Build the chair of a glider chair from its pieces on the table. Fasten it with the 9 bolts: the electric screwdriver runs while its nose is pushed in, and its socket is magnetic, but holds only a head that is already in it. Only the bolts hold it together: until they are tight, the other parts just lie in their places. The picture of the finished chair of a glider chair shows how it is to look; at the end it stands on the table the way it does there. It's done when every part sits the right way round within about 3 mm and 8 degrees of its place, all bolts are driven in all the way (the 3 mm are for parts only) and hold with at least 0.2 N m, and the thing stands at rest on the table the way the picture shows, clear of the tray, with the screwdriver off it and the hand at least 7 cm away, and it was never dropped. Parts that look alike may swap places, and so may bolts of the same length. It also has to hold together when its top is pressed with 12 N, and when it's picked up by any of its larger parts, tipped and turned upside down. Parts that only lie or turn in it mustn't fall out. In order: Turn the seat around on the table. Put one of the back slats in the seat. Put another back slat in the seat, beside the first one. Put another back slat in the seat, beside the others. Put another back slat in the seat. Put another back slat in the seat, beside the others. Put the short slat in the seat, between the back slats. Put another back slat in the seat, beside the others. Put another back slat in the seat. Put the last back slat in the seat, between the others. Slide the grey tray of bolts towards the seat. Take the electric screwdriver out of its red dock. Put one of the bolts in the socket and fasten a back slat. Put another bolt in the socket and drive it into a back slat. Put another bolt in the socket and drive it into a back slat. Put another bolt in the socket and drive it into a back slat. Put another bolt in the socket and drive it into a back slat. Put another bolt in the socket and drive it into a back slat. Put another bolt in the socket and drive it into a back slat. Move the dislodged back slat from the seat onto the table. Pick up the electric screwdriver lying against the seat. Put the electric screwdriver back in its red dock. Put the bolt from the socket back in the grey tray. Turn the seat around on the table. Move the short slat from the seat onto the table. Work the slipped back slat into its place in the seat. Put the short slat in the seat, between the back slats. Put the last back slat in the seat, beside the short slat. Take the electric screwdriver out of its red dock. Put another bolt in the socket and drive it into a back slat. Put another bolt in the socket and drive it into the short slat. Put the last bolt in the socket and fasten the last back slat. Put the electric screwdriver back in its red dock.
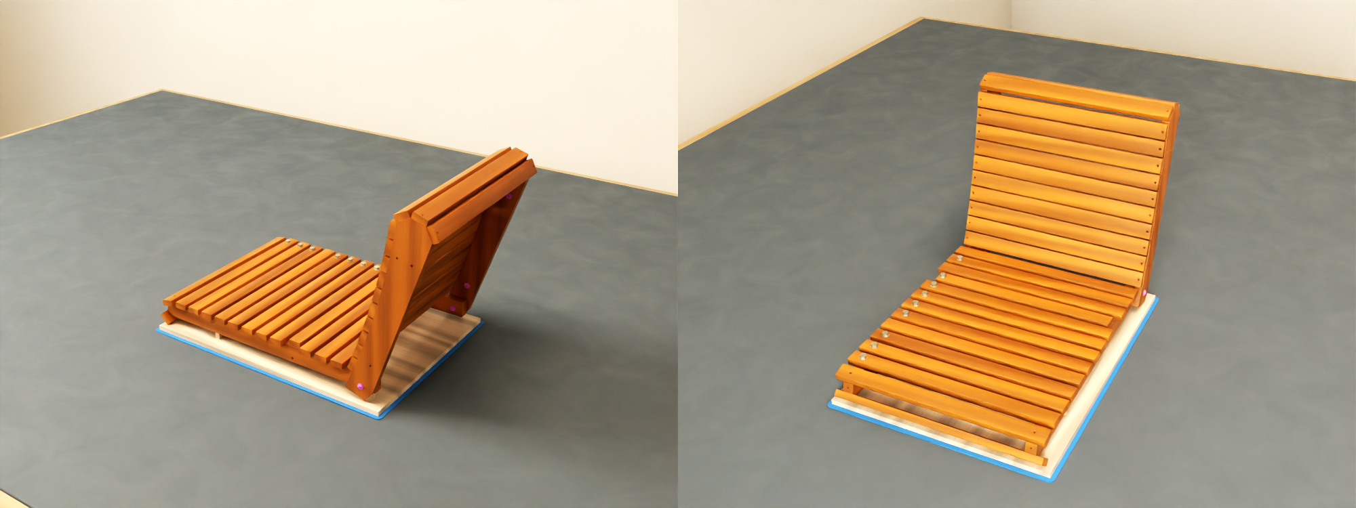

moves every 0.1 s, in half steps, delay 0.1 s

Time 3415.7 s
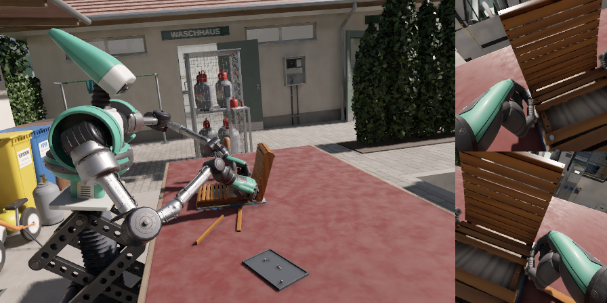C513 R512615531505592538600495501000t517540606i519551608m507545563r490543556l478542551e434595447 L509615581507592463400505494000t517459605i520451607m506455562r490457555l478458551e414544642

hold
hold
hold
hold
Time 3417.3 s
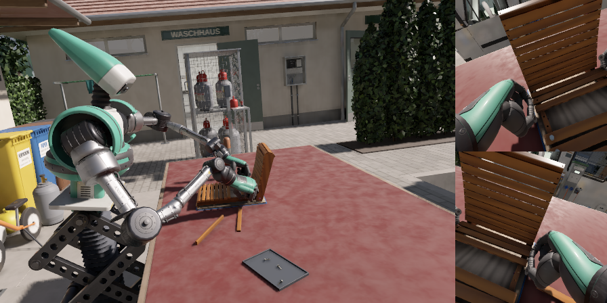C513 R512615531505592538600495501000t517540606i519551608m507545563r490543556l478542551e433595447 L509615581507592463400505494000t517459605i520451607m506455562r490457555l478458551e414544642

R494500501
hold
hold
hold
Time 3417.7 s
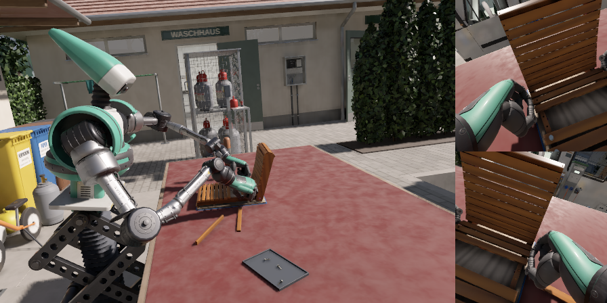C513 R511615530505592538600495501000t517540606i519551608m507545563r490543556l478542551e433595447 L509615581507592463400505494000t517459605i520451607m506455562r490457555l478458551e414544642

hold
hold
hold
hold
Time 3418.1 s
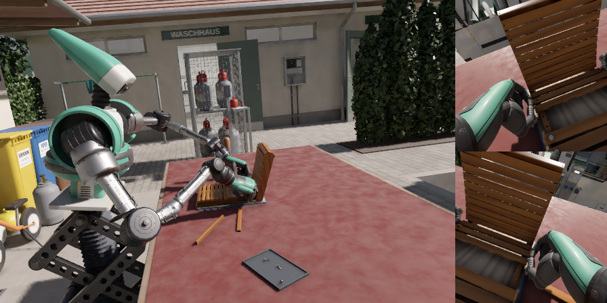C513 R511615530505592538600495501000t517540606i519551608m507545563r490543556l478542551e433595447 L509615581507592463400505494000t517459605i520451607m506455562r490457555l478458551e414544642

hold
hold
hold
hold
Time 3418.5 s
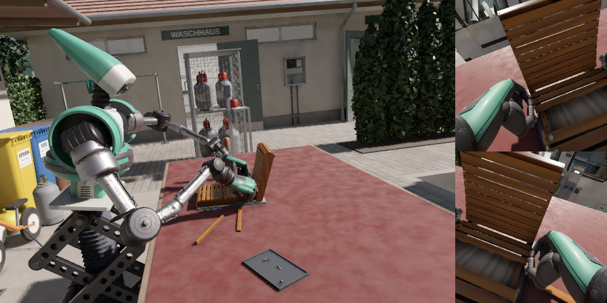C513 R511615530505592538600495501000t517540606i519551608m507545563r490543556l478542551e433595447 L509615581507592463400505494000t517459605i520451607m506455562r490457555l478458551e414544642

hold
hold
hold
hold
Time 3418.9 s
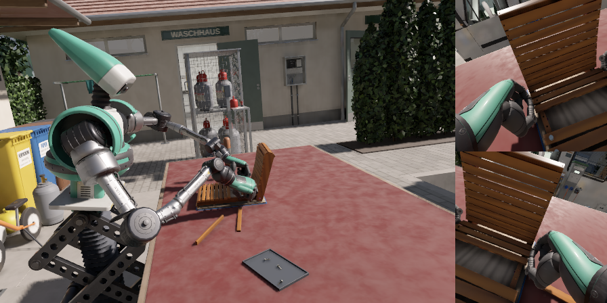C513 R511615530505592538600495501000t517540606i519551608m507545563r490543556l478542551e433595447 L509615581507592463400505494000t517459605i520451607m506455562r490457555l478458551e414544642

hold
hold
hold
hold
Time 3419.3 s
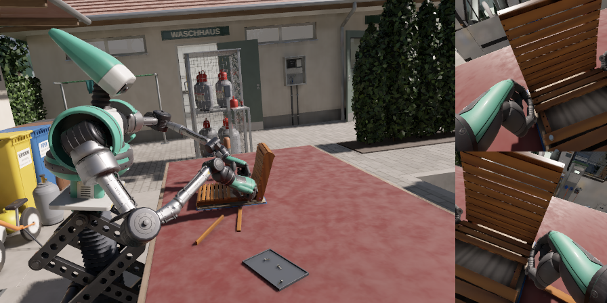C513 R511615530505592538600495501000t517540606i519550608m507545563r490543556l478542551e433595447 L509615581507592463400505494000t517459605i520451607m506455562r490457555l478458551e414544642

hold
hold
hold
hold
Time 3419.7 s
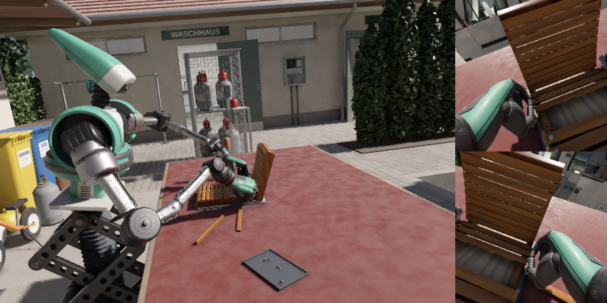C513 R511615530505592538600495501000t517540606i519551608m507545563r490543556l478542551e433595447 L509615581507592463400505494000t517459605i520451607m506455562r490457555l478458551e414544642

hold
hold
hold
hold
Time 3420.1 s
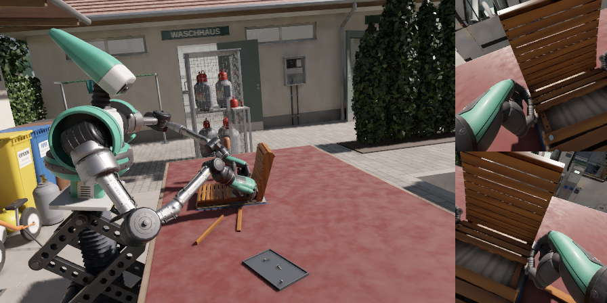C513 R511615530505592538600495501000t517540606i519550608m507545563r490543556l478542551e433595447 L509615581507592463400505494000t517459605i520451607m506455562r490457555l478458551e414544642

hold
hold
hold
hold
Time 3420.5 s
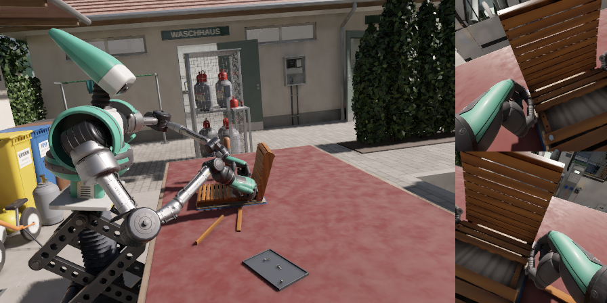C513 R511615530505592538600495501000t517540606i519550608m507545563r490543556l478542551e433595447 L509615581507592463400505494000t517459605i520451607m506455562r490457555l478458551e414544642

hold
hold
hold
hold
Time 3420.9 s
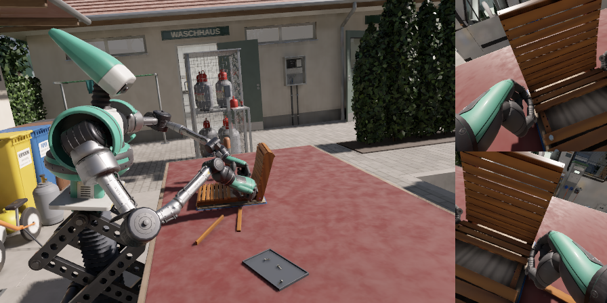C513 R511615530505592538600495501000t517540606i519550608m507545563r490543556l478542551e433595447 L509615581507592463400505494000t517459605i520451607m506455562r490457555l478458551e414544642

hold
hold
hold
hold
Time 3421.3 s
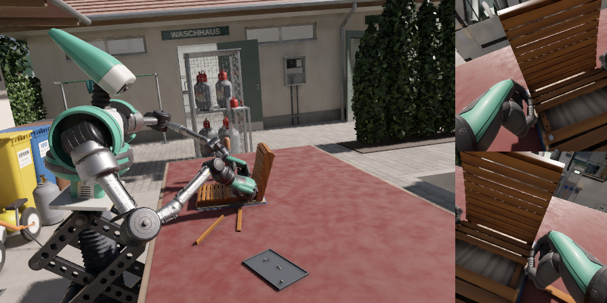C513 R511615530505592538600495501000t517540606i519551608m507545563r490543556l478542551e433595447 L509615581507592463400505494000t517459605i520451607m506455562r490457555l478458551e414544642

hold
hold
hold
hold
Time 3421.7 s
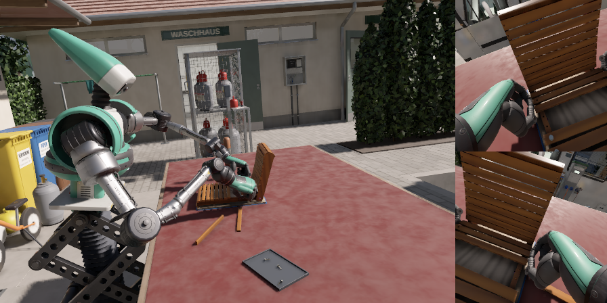C513 R511615530505592538600495501000t517540606i519550608m507545563r490543556l478542551e433595447 L509615581507592463400505494000t517459605i520451607m506455562r490457555l478458551e414544642

hold
hold
hold
hold
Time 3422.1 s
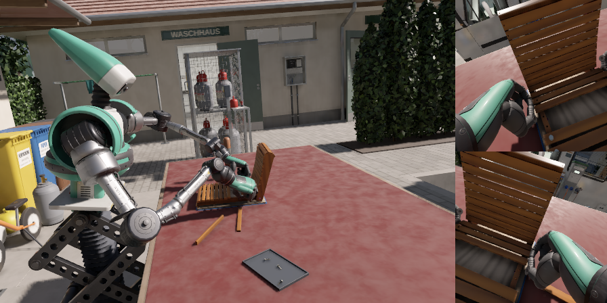C513 R511615530505592538600495501000t517540606i519550608m507545563r490543556l478542551e433595447 L509615581507592463400505494000t517459605i520451607m506455562r490457555l478458551e414544642

hold
hold
hold
hold
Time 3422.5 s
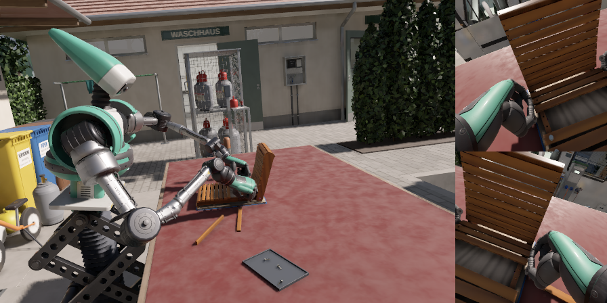C513 R511615530505592538600495501000t517540606i519550608m507545563r490543556l478542551e433595447 L509615581507592463400505494000t517459605i520451607m506455562r490457555l478458551e414544642

hold
hold
hold
hold
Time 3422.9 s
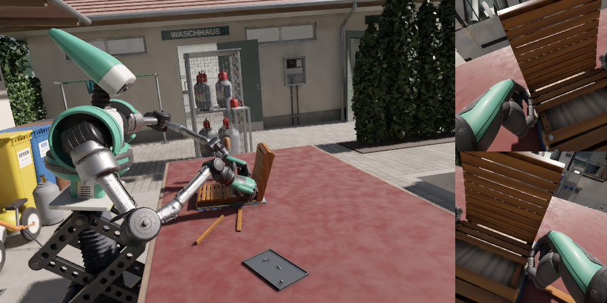C513 R511615530505592538600495501000t517540606i519550608m507545563r490543556l478542551e433595447 L509615581507592463400505494000t517459605i520451607m506455562r490457555l478458551e414544642

hold
hold
hold
hold
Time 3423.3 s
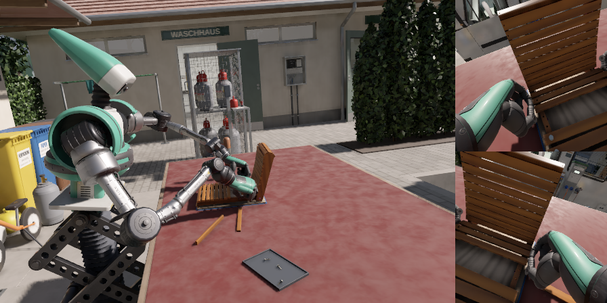C513 R511615530505592538600495501000t517540606i519550608m507545563r490543556l478542551e433595447 L509615581507592463400505494000t517459605i520451607m506455562r490457555l478458551e414544642

hold
hold
hold
hold
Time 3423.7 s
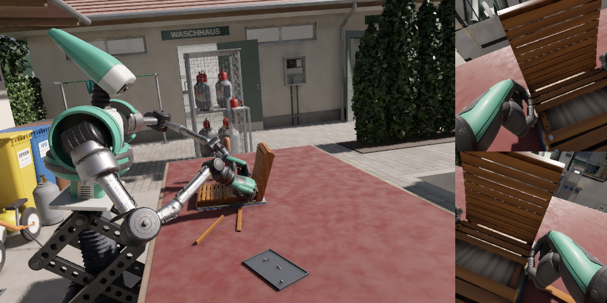C513 R511615530505592538600495501000t517540606i519550608m507545563r490543556l478542551e433595447 L509615581507592463400505494000t517459605i520451607m506455562r490457555l478458551e414544642

hold
hold
hold
hold
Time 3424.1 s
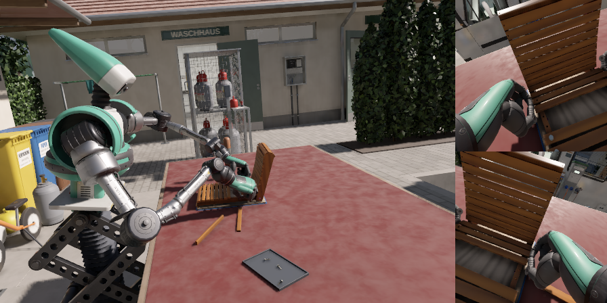C513 R511615530505592538600495501000t517540606i519550608m507545563r490543556l478542551e433595447 L509615581507592463400505494000t517459605i520451607m506455562r490457555l478458551e414544642

hold
hold
hold
hold
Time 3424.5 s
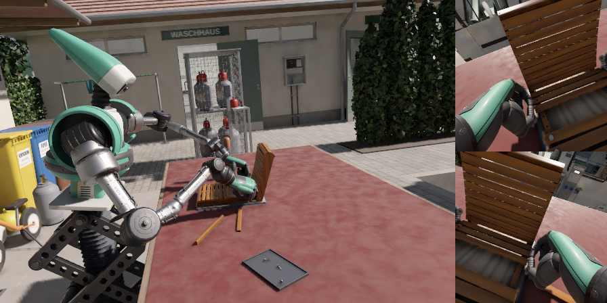C513 R511615530505592538600495501000t517540606i519550608m507545563r490543556l478542551e433595447 L509615581507592463400505494000t517459605i520451607m506455562r490457555l478458551e414544642

hold
hold
hold
hold
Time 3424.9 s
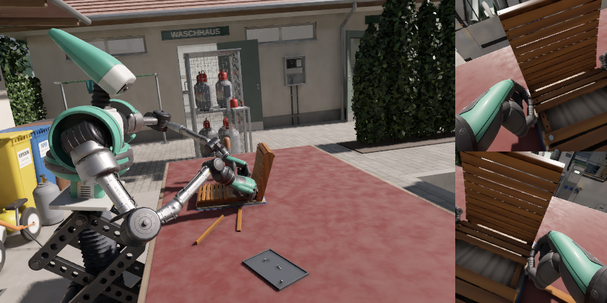C513 R511615530505592538600495501000t517540606i519550608m507545563r490543556l478542551e433595447 L509615581507592463400505494000t517459605i520451607m506455562r490457555l478458551e414544642

hold
R499500502
R499502502
hold
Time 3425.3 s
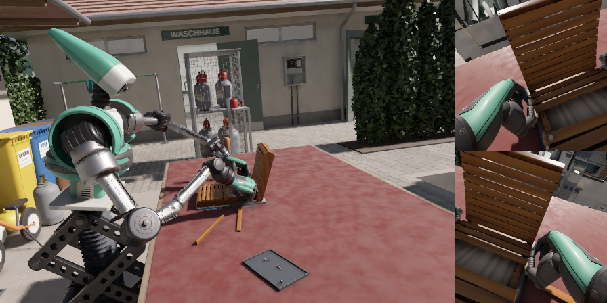C513 R511615530505592538600495501000t517540606i519550608m507545563r490543556l478542551e433595447 L509615581507592463400505494000t517459605i520451607m506455562r490457555l478458551e414544642

hold
R500502500
hold
hold
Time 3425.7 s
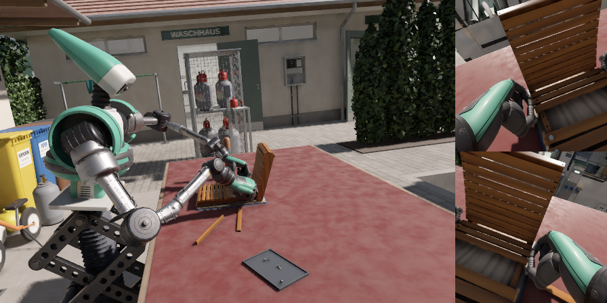C513 R511616530505592538600495501000t517540606i519550608m507545563r490543556l478542551e433595447 L509615581507592463400505494000t517459605i520451607m506455562r490457555l478458551e414544642

hold
R499498502
hold
hold
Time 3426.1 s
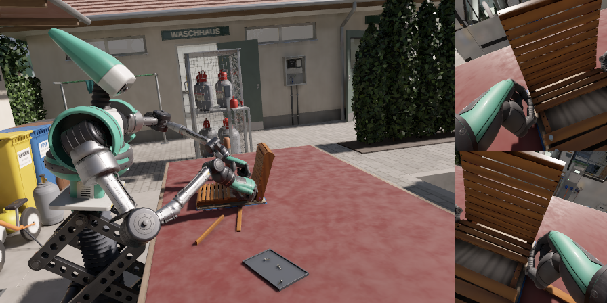C513 R511616530505592538600495501000t518540606i519550608m507545563r490543556l478542551e433595447 L509615581507592463400505494000t517459605i520451607m506455562r490457555l478458551e414544642

hold
hold
hold
hold
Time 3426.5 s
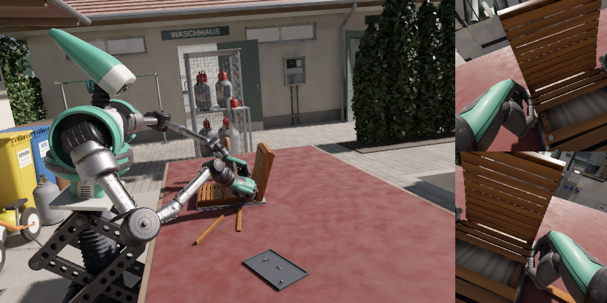C513 R511616530505592538600495501000t517540606i519550608m507545563r490543556l478542551e433595447 L509615581507592463400505494000t517459605i520451607m506455562r490457555l478458551e414544642

hold
hold
hold
hold
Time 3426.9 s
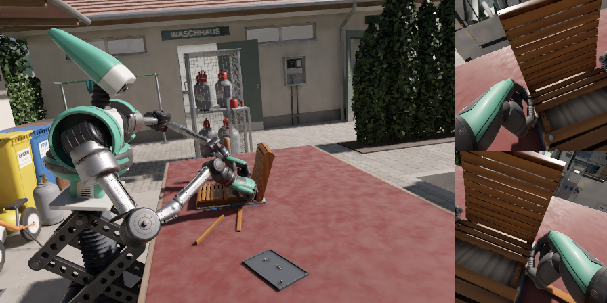C513 R511616530505592538600495501000t517540606i519550608m507545563r490543556l478542551e433595447 L509615581507592463400505494000t517459605i520451607m506455562r490457555l478458551e414544642

hold
hold
hold
hold
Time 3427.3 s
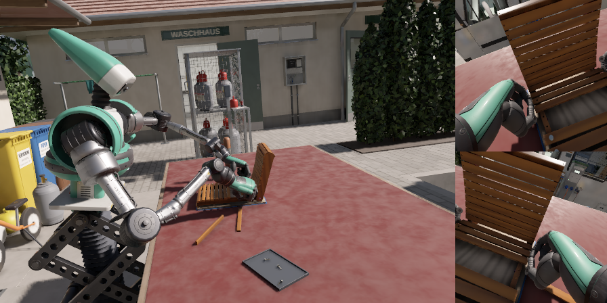C513 R511616530505592538600495501000t517540606i519550608m507545563r490543556l478542551e433595447 L509615581507592463400505494000t517459605i520451607m506455562r490457555l478458551e414544642

hold
hold
hold
hold
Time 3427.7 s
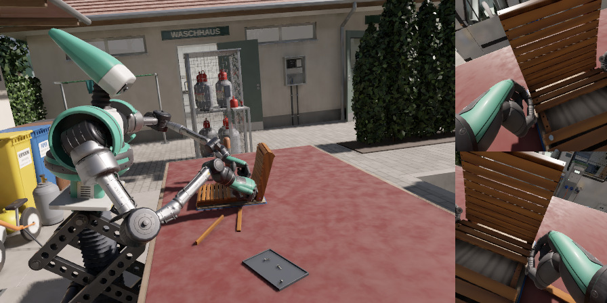C513 R511616530505592538600495501000t517540606i519550608m507545563r490543556l478542551e433595447 L509615581507592463400505494000t517459605i520451607m506455562r490457555l478458551e414544642

hold
hold
hold
hold
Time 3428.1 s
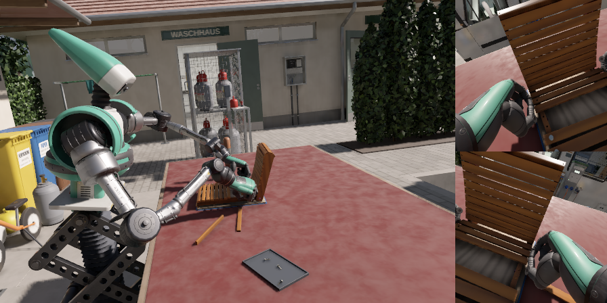C513 R511616530505592538600495501000t517540606i519550608m507545563r490543556l478542551e433595447 L509615581507592463400505494000t517459605i520451607m506455562r490457555l478458551e414544642

hold
hold
hold
hold
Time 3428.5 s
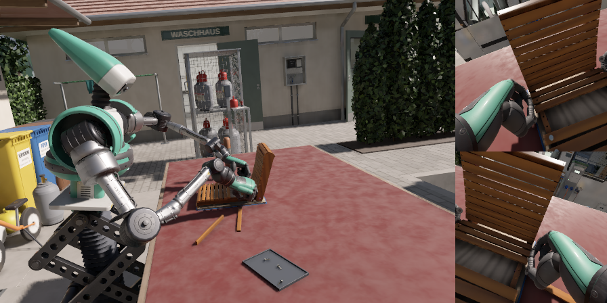C513 R511616530505592538600495501000t517540606i519550608m507545563r490543556l478542551e433595447 L509615581507592463400505494000t517459605i520451607m506455562r490457555l478458551e414544642

hold
hold
hold
hold
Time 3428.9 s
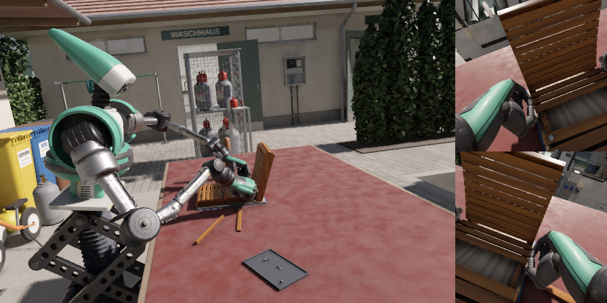C513 R511616530505592538600495501000t517540606i519550608m507545563r490543556l478542551e433595447 L509615581507592463400505494000t517459605i520451607m506455562r490457555l478458551e414544642

hold
hold
hold
hold
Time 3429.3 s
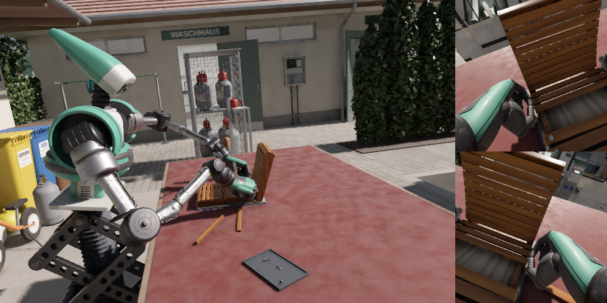C513 R511616530505592538600495501000t517540606i519550608m507545563r490543556l478542551e433595447 L509615581507592463400505494000t517459605i520451607m506455562r490457555l478458551e414544642

hold
hold
hold
hold
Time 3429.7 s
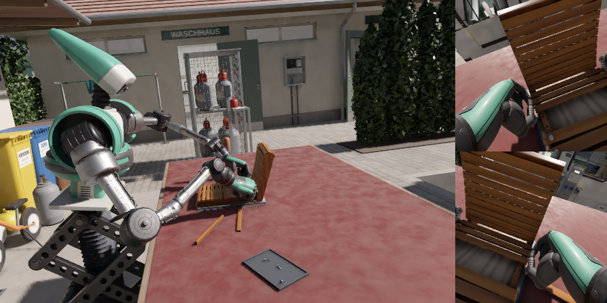C513 R511616530505592538600495501000t518540606i519550607m507545563r490543556l478542551e433595447 L509615581507592463400505494000t517459605i520451607m506455562r490457555l478458551e414544642

hold
hold
hold
hold
